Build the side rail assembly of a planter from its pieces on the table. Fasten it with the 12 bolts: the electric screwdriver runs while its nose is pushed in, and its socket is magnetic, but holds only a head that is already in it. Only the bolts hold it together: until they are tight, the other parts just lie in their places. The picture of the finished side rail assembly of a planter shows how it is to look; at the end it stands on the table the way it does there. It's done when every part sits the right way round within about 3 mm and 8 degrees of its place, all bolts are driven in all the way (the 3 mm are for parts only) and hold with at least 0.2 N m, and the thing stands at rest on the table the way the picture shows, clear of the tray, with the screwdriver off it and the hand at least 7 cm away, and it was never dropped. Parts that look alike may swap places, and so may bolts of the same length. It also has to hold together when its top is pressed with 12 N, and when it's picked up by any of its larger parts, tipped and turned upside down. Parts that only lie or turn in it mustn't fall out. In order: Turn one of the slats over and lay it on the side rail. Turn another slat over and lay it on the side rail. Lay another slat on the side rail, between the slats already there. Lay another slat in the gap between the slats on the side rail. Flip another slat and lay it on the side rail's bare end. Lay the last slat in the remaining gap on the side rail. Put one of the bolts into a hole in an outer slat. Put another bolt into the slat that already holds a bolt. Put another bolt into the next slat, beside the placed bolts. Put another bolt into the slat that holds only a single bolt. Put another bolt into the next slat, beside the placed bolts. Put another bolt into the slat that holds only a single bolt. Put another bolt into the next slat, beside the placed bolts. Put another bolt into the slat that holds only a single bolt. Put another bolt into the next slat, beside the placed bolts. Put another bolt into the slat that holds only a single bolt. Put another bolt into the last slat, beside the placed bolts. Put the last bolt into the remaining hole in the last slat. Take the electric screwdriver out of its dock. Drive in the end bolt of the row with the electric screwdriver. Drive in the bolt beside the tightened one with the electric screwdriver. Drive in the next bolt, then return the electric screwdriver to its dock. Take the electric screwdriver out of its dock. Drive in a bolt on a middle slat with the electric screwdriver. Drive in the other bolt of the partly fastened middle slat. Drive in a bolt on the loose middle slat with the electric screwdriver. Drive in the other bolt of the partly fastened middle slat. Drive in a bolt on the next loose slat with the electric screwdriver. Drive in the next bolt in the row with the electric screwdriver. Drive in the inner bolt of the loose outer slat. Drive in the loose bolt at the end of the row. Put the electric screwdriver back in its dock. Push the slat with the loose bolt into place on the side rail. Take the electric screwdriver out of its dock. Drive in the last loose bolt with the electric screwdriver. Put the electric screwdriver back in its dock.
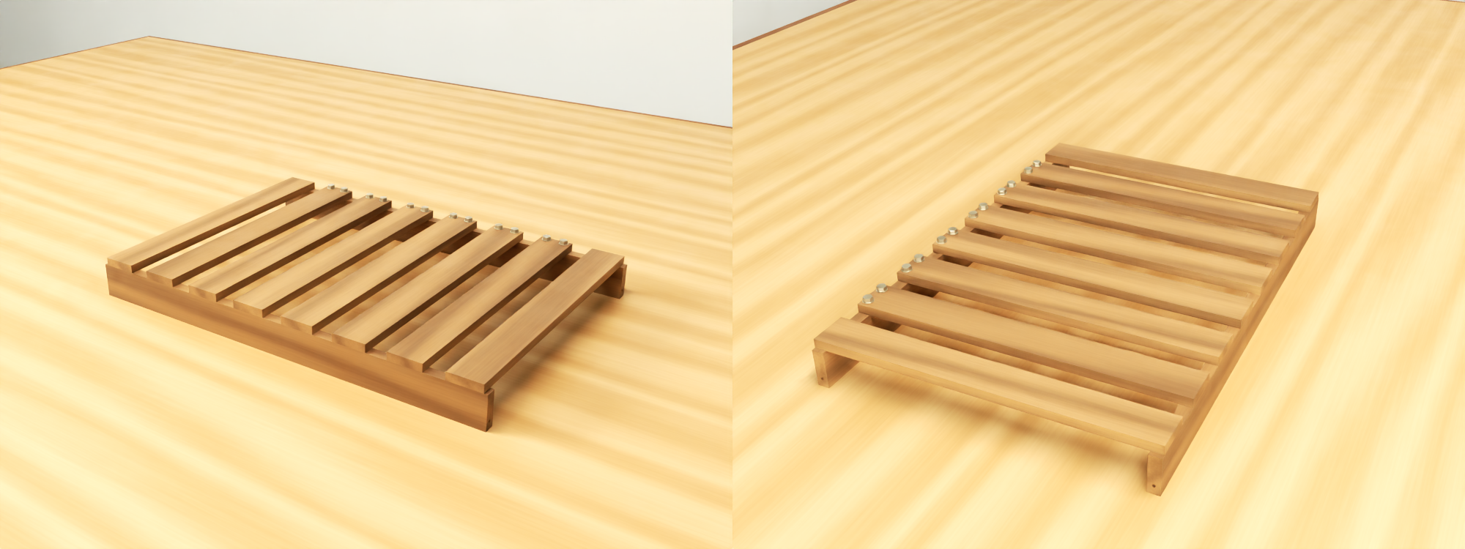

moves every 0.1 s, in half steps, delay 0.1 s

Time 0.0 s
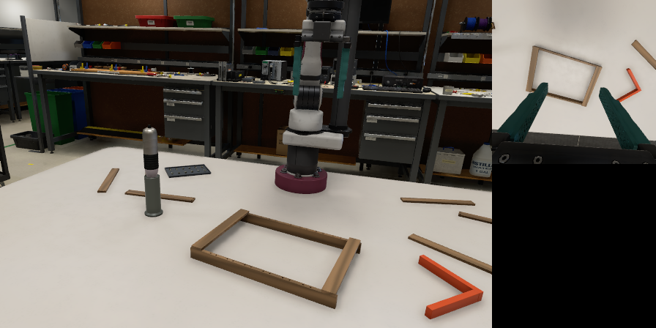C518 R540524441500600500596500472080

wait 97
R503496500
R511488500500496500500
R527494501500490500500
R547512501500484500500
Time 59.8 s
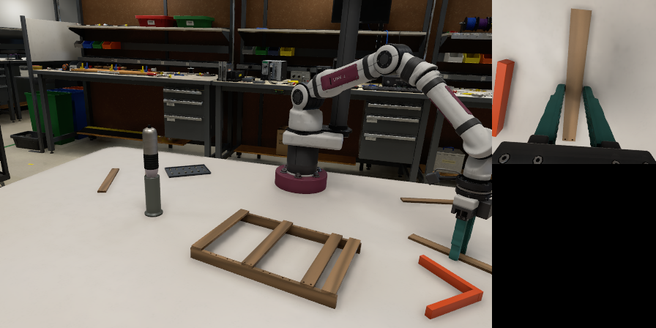C518 R623608425500600500577500563028

hold
R500500500500500500497
hold
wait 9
R496488499
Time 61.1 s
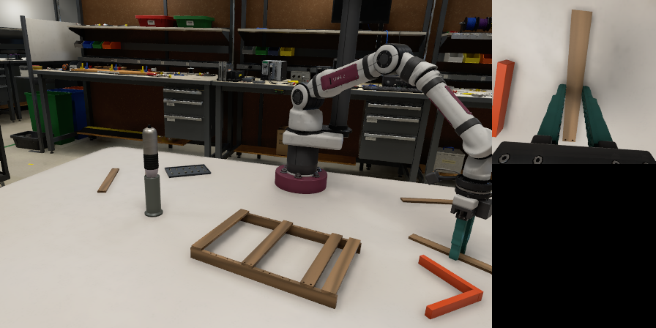C518 R623608425500600500577500563024

R490472499500504500500
R467466496500514500500
R439466491500524500500
R418470487501530501500
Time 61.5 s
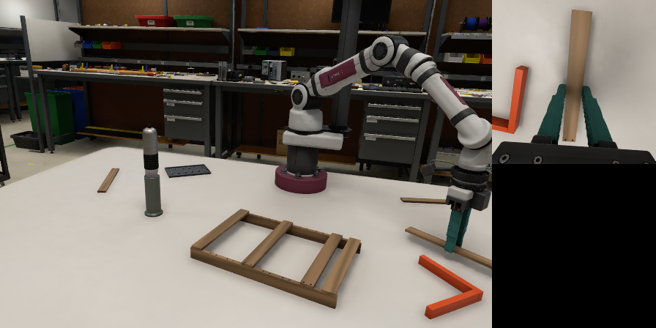C518 R616601423501600500583499555024

R402476486501536501500
R401482490501538501500
R404486493501538501500
R404488490500538503500
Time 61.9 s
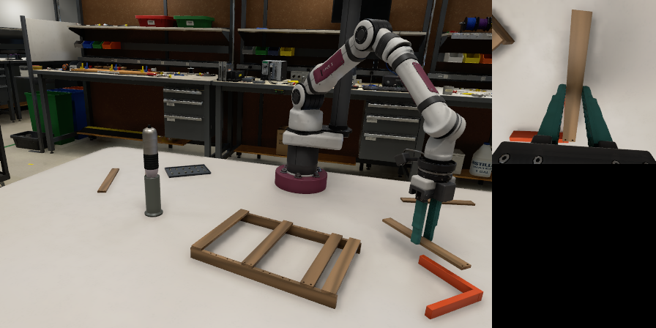C518 R594596421501600500595499530024

R402488486500540503500
R401488485501540501500
R399490486501538501500
R398494487500540503500
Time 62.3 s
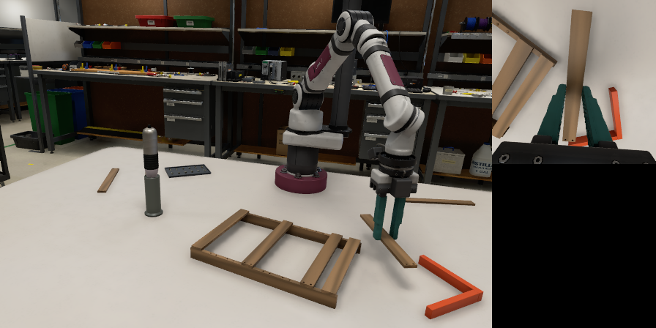C518 R573594418501600500600499501024

R399500489500540503500
R399504489501538501500
R402508489501538501500
R411514489500536503500
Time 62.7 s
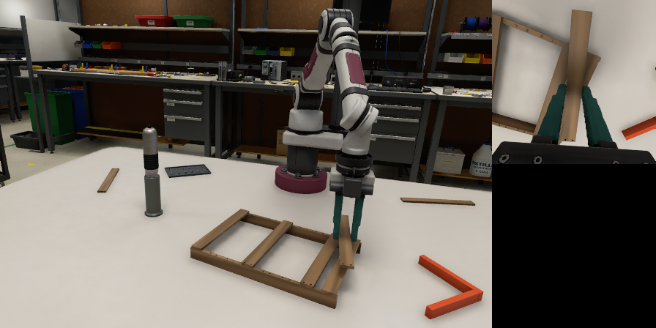C518 R551594415502600501596499472024

R422518491500530503500
R440518492499522501500
R456518494499516501500
R475518498500510503500
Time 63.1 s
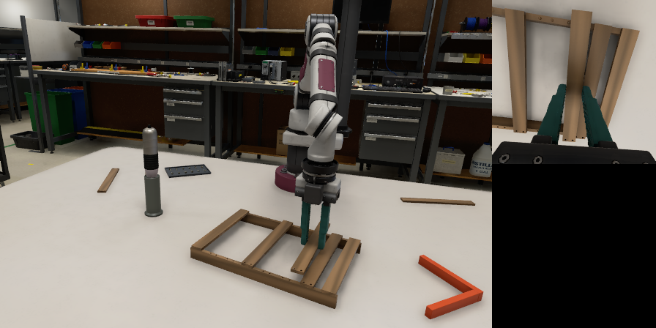C518 R537599414501600500589499454024

R490516499499506501500
R496510499
hold
hold
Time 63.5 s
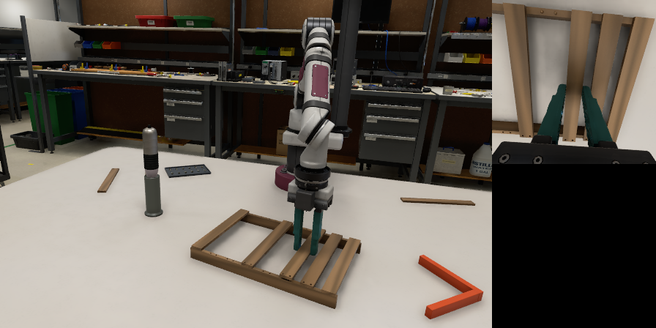C518 R536601414501600500588499452024

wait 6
R500502500
hold
R499502501
R499504501
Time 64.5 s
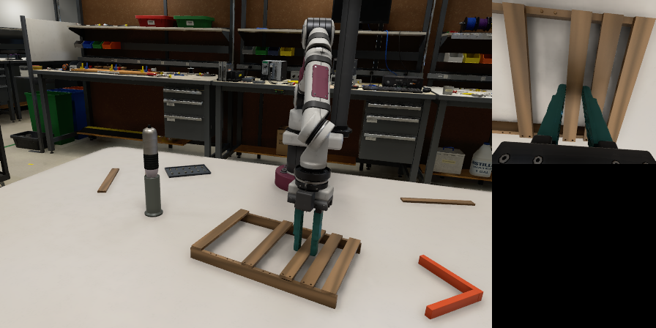C518 R536601414501600500588499452024

hold
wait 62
R500500500500500500507
hold
hold
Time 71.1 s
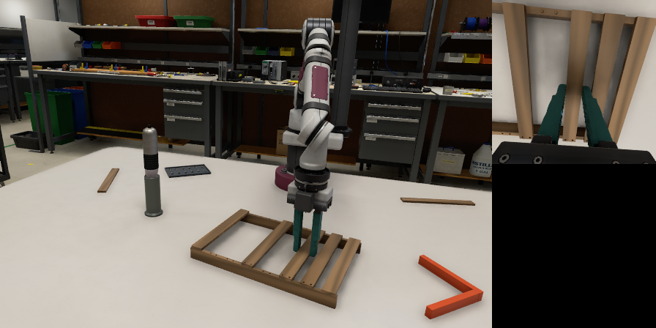C518 R536601414501600500588499452031

hold
R500496500
R499484501
R493476507501496499500
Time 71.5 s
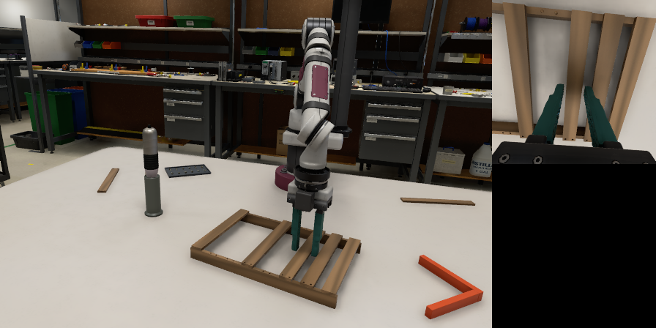C518 R536600414501600500588499452031

R476478522503490500500
R458484537503486497503
R439488555503480497500
R426492568504476499500
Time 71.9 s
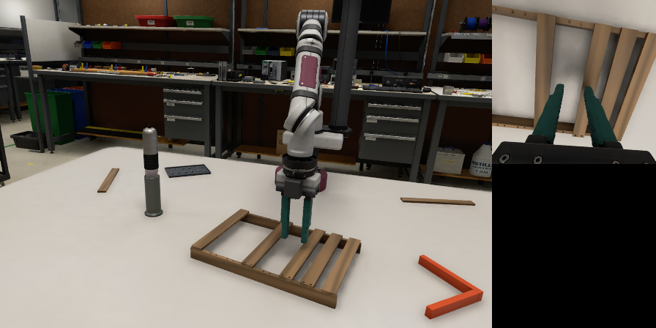C518 R527596422503600501593498462034

R420494571504476499500
R418496571503476500500
R418498573504478501500
R422500575504478501500
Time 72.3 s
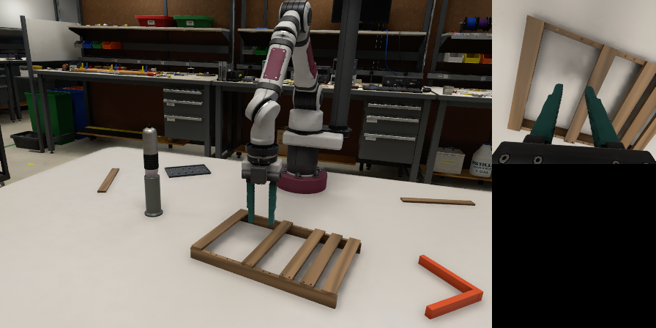C518 R507595439503600503598497481034

R426502573503478503500
R426502570504480504500
R423502570504482504500
R421502573504482504500
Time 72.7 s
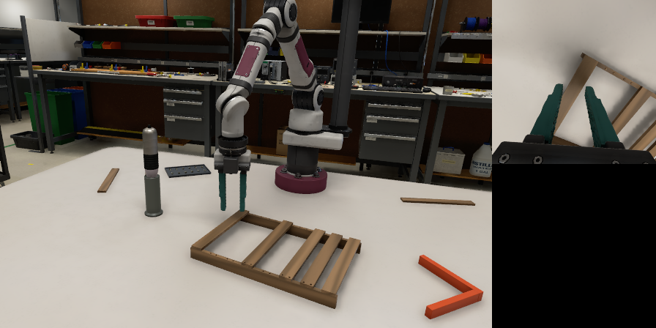C518 R493595453502600504600498495034

R421504579506484506500
R422504580506484506500
R426502579504486504500
R428502580507486504500
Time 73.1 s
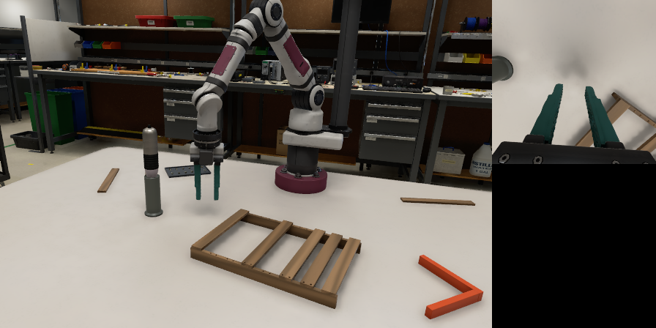C518 R476596470499600506600500507034

R428504580507486504500
R428504577506488503500
R430502577506490503500
R433500580506490503500
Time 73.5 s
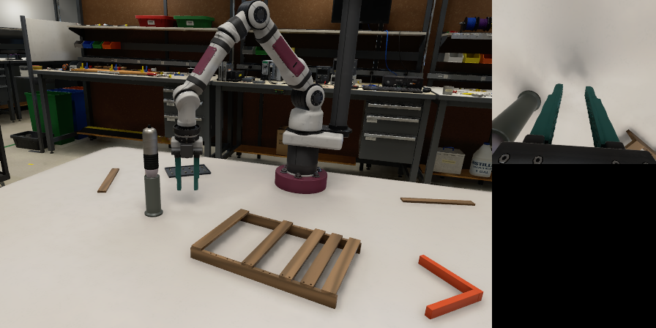C518 R460596487498600509599501516034

R435500584504492501500
R435500587504492501500
R436504589503492500500
R438510587503494500500
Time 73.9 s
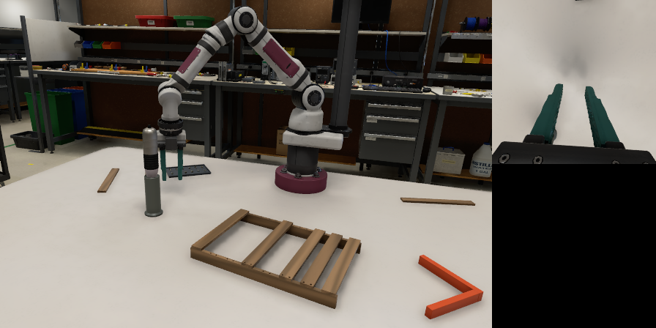C518 R447597506498599510598500522034

R439510586501494501500
R441510587500494500500
R445508586499496499500
R449508584497498500500
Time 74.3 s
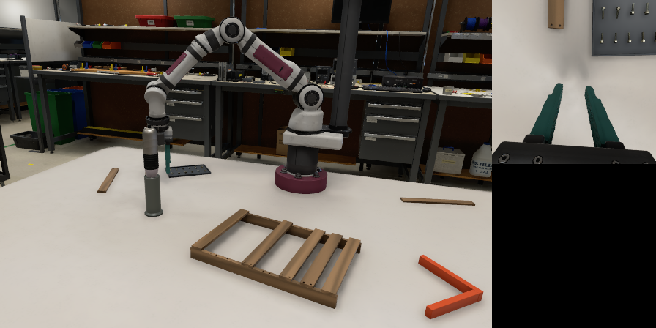C518 R434599525500600509597498526034

R452510587496498501500
R456514588494498500500
R459516583494498500500
R460516573494498500500
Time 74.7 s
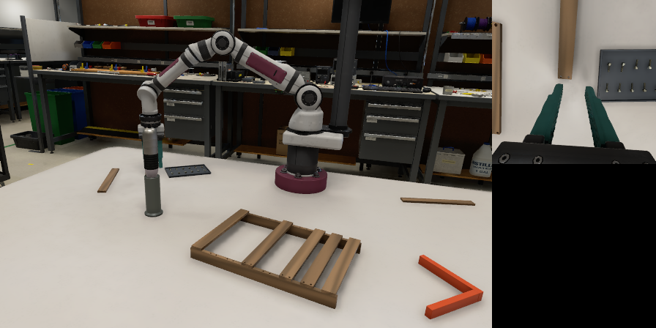C518 R424601544501600504596498528034

R466516559496500501500
R475516543497500503500
R485516527497500503500
R492516514
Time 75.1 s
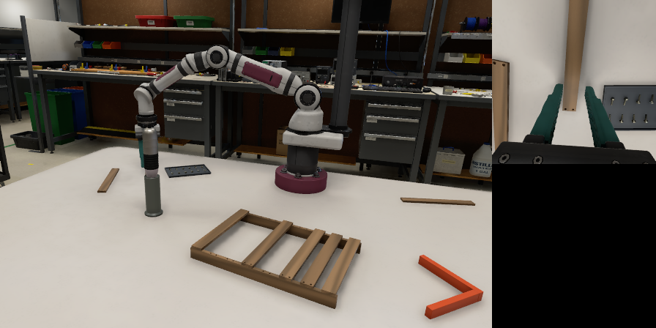C518 R419605553500600500596500528034

hold
hold
hold
hold
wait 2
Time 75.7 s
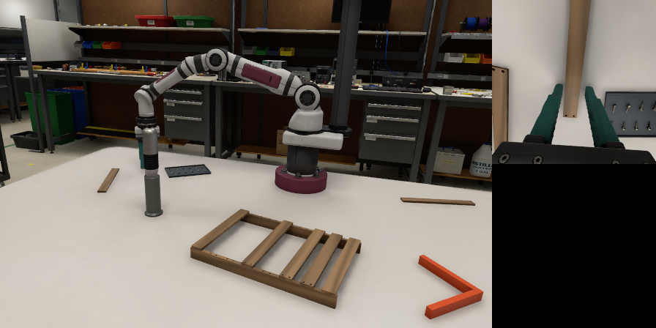C518 R419606554500600500596500528034

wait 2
R499504501
R497510503500500500497
R497510503500500500509
hold
R500500500500500500497
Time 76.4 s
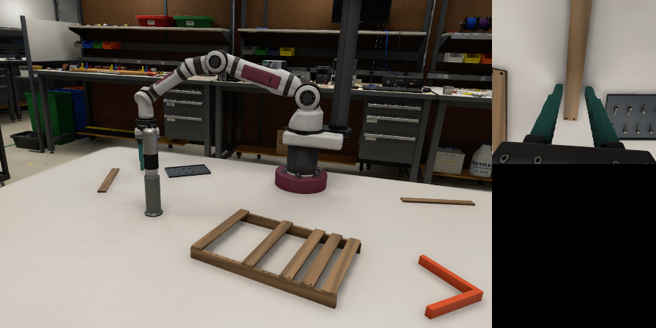C518 R418608554500600500596500528033

R500500500
hold
R500500500500500500497
hold
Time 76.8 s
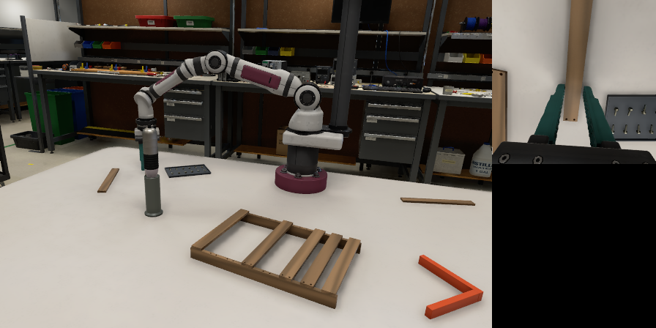C518 R418608554500600500596500528025

R500500500500500500497
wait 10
R500494497
R504480493500502500500
R514472480500504500500
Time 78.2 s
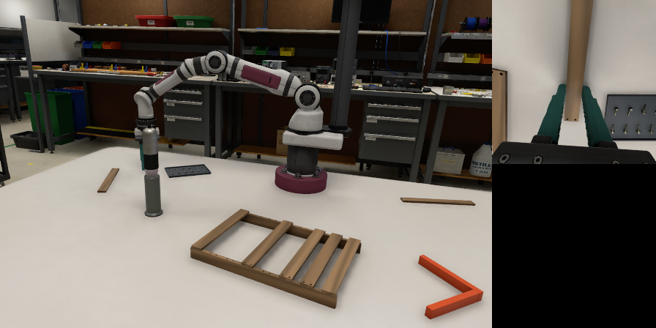C518 R419606554500600500596500527024

R529476459500506500500
R544480440500508500500
R555482428501510499500
R562486421500512497500
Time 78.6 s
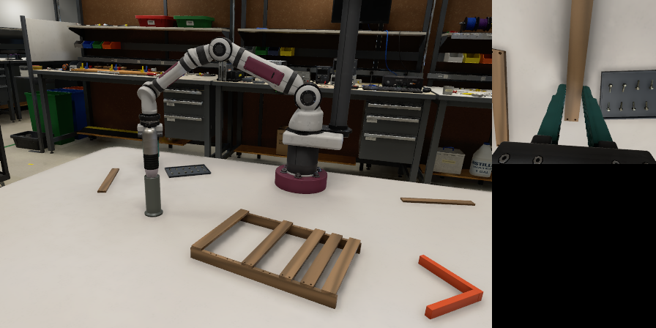C518 R426601544499600501597501522024

R562492421499514499500
R558492420499514499500
R557490419497512497500
R558492417497512497500
